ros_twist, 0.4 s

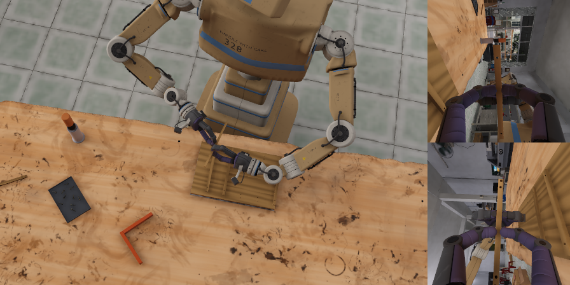R 436 -1 138, 50 86 0, 0 0 -100, 4, tips 0 -11 130, 0 9 130. L 461 -11 138, -5 -100 0, 1 0 100, 6, tips 0 12 129, 0 -10 130. Base. Camera 1037 183 1742, -35 -11 -93, -36 93 2

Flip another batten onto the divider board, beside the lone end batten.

right_twist: {linear: {x: 0.000, y: 0.000, z: 0.000}, angular: {x: 0.00, y: 0.00, z: 0.00}}
right_gripper: {position: 0.022}
right_thumb: {thumb_x: 0.000, thumb_y: -0.016, thumb_z: 0.000}
right_index: {index_x: 0.000, index_y: 0.019, index_z: 0.000}
left_twist: {linear: {x: 0.000, y: 0.000, z: 0.000}, angular: {x: 0.00, y: 0.00, z: 0.00}}
left_gripper: {position: 0.000}
left_thumb: {thumb_x: 0.000, thumb_y: 0.000, thumb_z: 0.000}
left_index: {index_x: 0.000, index_y: 0.000, index_z: 0.000}
cmd_vel: {linear: {x: 0.000, y: 0.000}, angular: {z: 0.000}}
